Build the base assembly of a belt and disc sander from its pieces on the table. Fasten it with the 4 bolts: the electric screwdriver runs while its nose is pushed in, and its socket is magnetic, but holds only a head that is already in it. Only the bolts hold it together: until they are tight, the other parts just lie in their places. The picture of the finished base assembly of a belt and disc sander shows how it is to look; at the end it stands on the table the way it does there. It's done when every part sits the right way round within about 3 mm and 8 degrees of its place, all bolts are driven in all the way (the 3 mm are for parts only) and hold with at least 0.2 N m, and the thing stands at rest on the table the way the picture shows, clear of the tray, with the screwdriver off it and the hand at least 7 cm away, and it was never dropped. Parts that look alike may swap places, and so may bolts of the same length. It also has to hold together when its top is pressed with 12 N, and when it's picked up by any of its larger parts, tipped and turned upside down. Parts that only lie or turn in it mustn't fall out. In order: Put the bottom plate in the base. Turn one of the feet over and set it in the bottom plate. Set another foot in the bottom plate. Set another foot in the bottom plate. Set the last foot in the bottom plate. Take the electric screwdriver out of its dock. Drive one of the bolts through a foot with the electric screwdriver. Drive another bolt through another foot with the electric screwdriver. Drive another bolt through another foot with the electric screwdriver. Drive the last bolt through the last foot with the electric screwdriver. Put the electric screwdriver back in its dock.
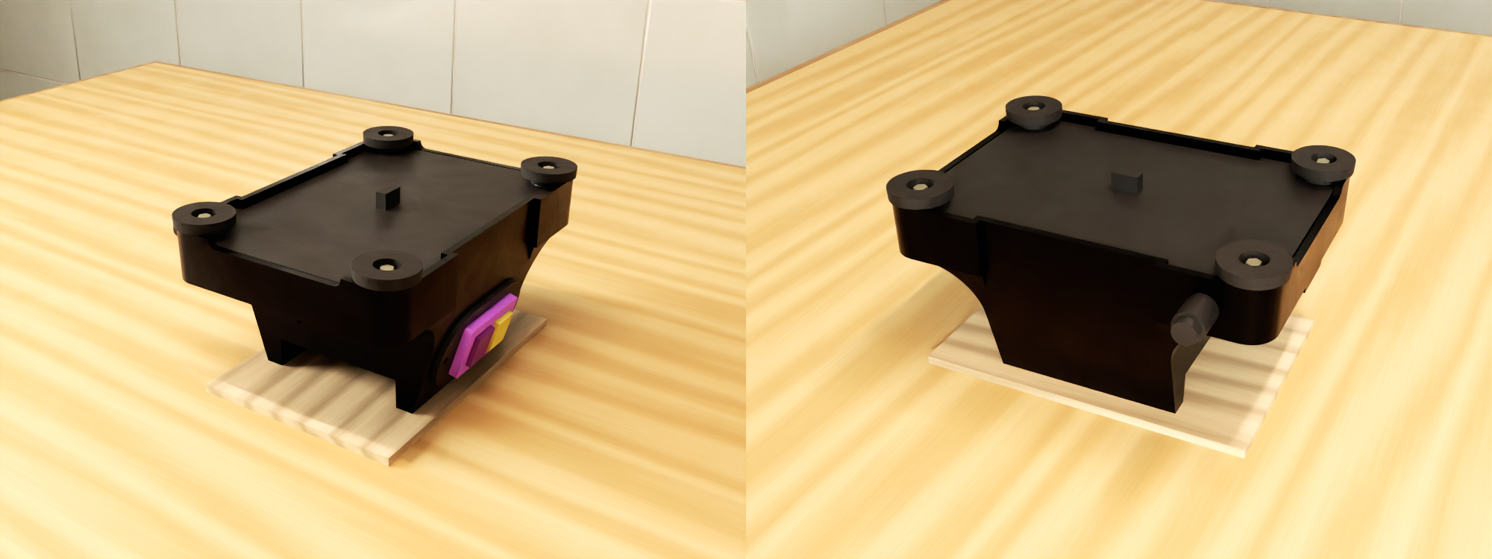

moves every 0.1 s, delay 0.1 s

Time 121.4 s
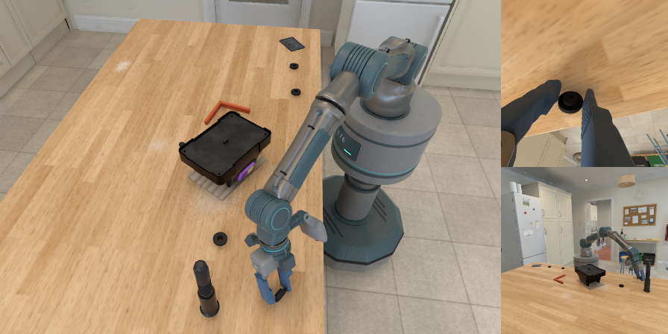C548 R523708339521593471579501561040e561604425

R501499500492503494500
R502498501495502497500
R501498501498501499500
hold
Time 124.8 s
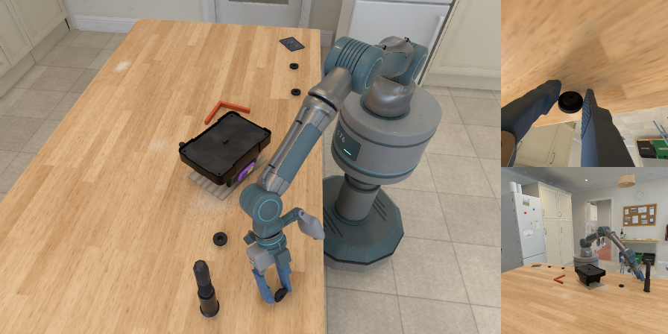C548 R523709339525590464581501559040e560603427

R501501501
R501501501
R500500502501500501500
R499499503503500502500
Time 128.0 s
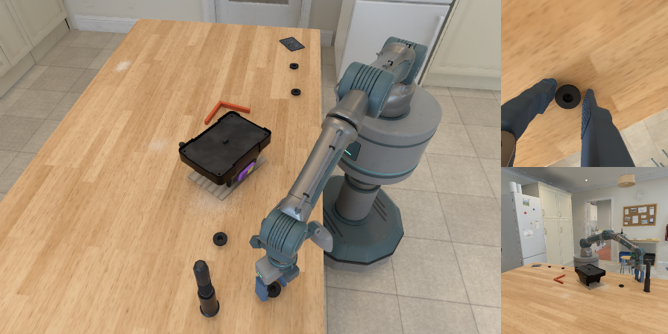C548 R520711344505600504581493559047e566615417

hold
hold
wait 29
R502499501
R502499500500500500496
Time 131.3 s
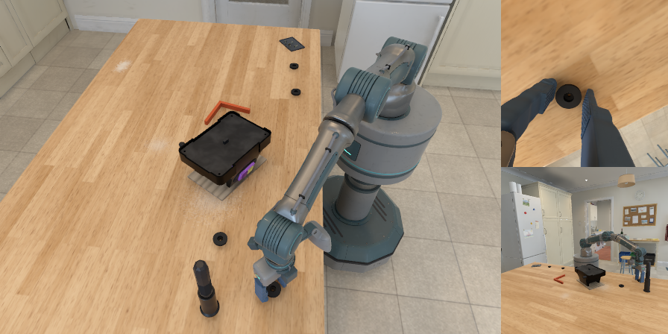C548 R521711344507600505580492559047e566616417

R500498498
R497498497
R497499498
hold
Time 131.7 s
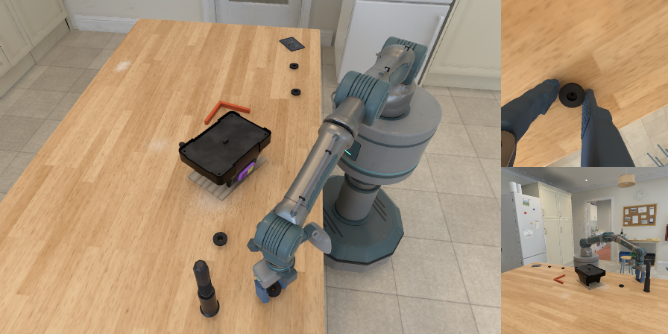C548 R520711343507600505580491559043e565620416

hold
R501499502500500500494
hold
hold
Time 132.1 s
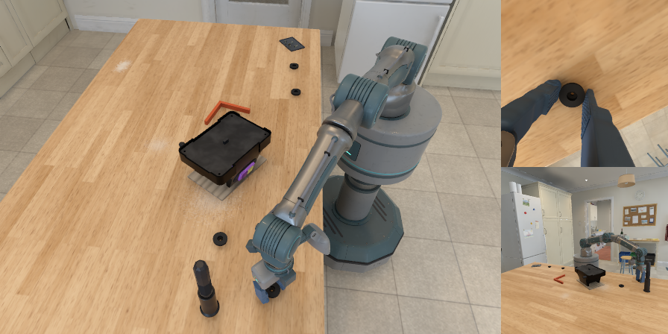C548 R520711342507600505580491559040e565620416

R501498502
R501496501500500500496
R501494501
R501492502
R500493502
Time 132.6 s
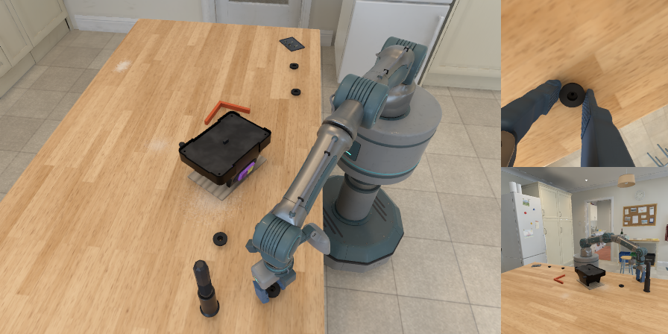C548 R520710342507600505580491559039e565619416

hold
hold
hold
hold
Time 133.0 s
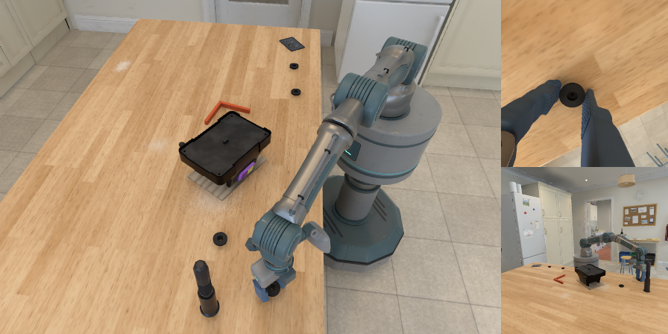C548 R519709342507600505580491559039e565620416

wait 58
R501497502
R501493502
R501486504
R499478511499501500500
R497473522499503500500
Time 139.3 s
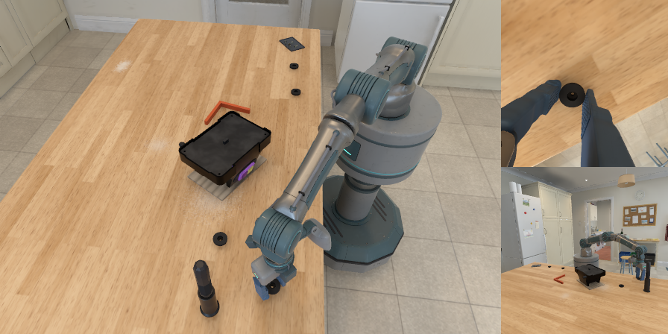C548 R519704344507600505581492558039e565614418

R495473535500505500500
R494476544501506500500
R494479548501506500500
R494482549501506500500
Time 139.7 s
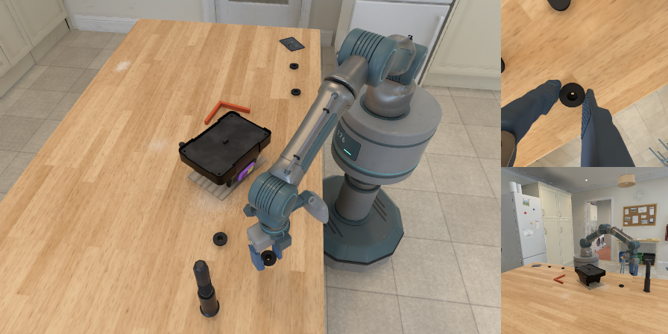C548 R516694361507600503585492552039e565593429

R495483549500506499500
R496484549500507499500
R497485550501507500500
R498485550501506500500
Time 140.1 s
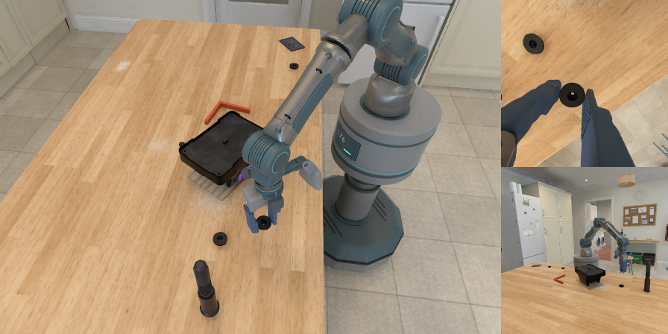C548 R514688382508600502590492543039e566578442

R498485550501506500500
R498485550501506500500
R500485550501506500500
R501485550501507500500
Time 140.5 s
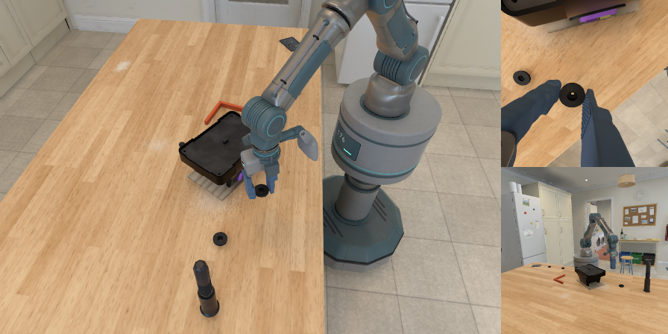C548 R513682404508600502594492534039e569566455

R501485550501507500500
R502485550501506499500
R503486550501506499500
R504486550501506500500
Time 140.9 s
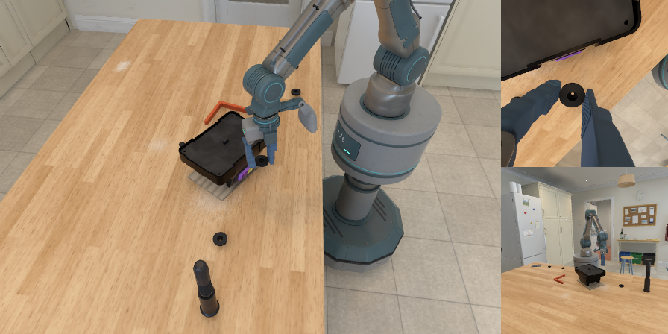C548 R514676425509600501597491525039e574558468

R505487550501507500500
R505489549501507500500
R505494546501506500500
R505501540501505500500
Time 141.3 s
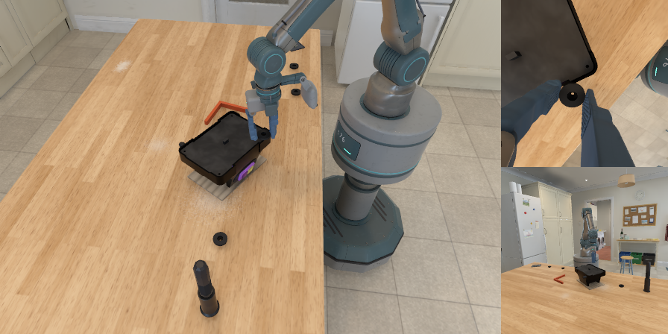C548 R516672446508600500599492515040e579552480

R504510526501503500500
R502514513
R501512504501501500500
R501506501
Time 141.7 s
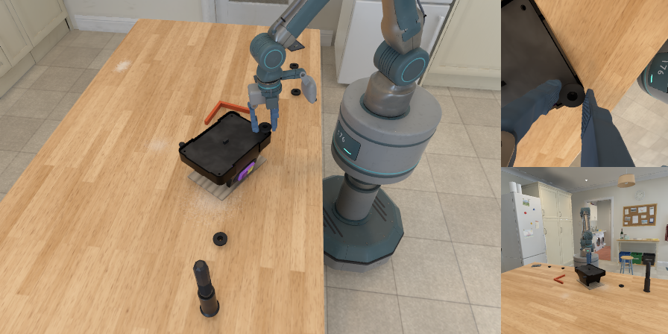C548 R517677453509600501599491512039e578552482

hold
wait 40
R501499500
R502501500
R503502499
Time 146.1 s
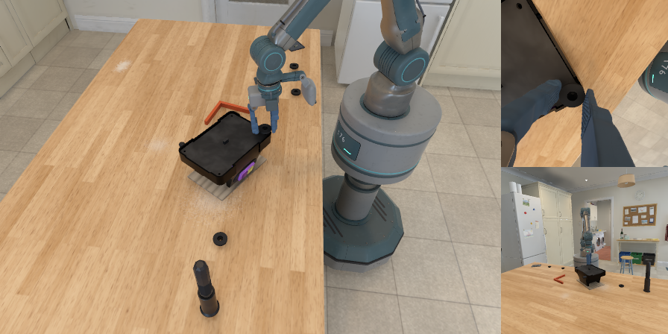C548 R517678453508600501599492511039e578552481

R502502499
R501502500
R501502501
R502502501
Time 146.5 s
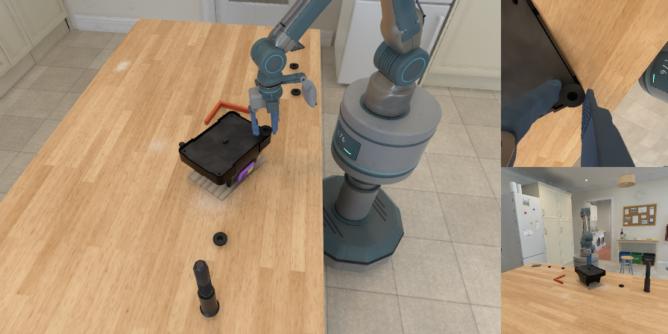C548 R517680453509600501599491511039e577553481

R502501500
R501501500
R501501500
R501501500
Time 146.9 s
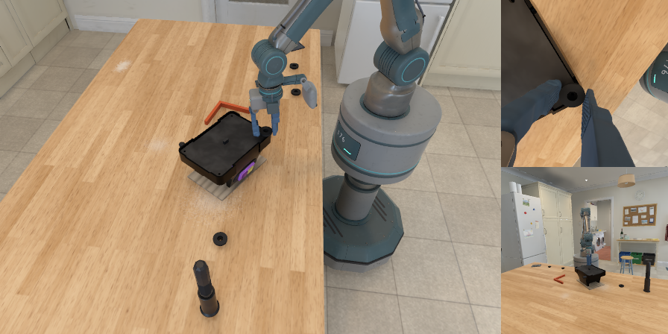C548 R517681453508600501599492511040e577553481

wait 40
R501500500500500500514
R501500500500500500507
hold
hold
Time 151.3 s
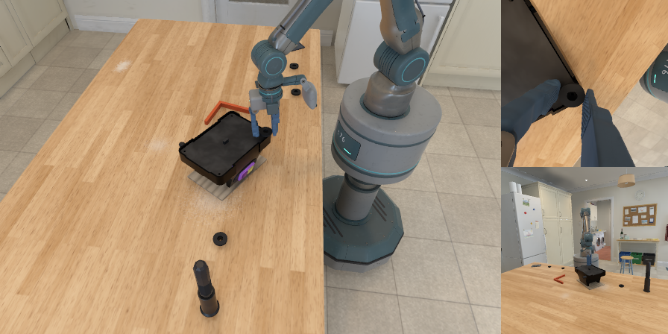C548 R517681453508600501599491511047e577553481

R501499501
R501499501
hold
R502498500
R503497501
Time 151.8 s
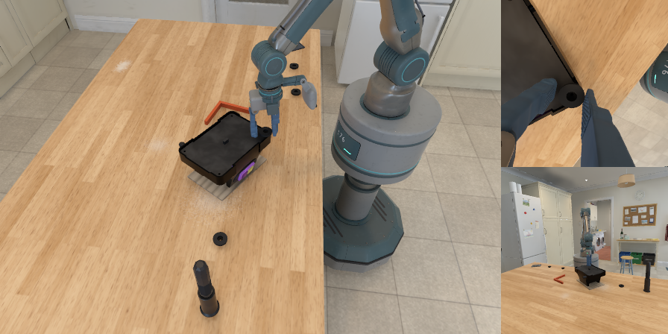C548 R518681453509600501599491511047e577553481

R503495501
R502493501
hold
R501497500
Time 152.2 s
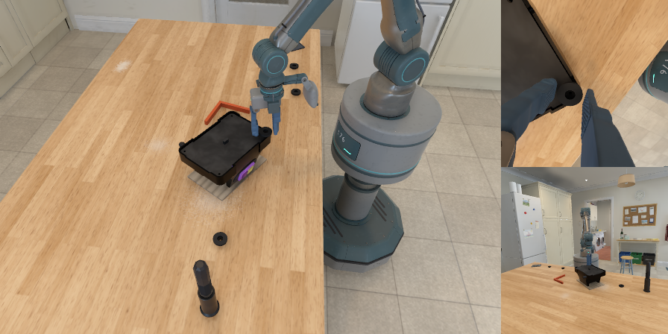C548 R518679453508600501599492511047e578552481

R501499500
hold
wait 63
R501497500
R501493500
